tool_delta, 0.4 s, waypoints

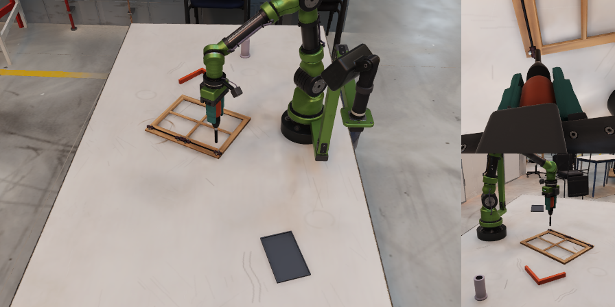R -54 878 1098, -1 100 0, 49 1 87, 37. Camera 1043, 0 69 72, 100 1 0

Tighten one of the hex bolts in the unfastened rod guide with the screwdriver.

R496500514500499500463
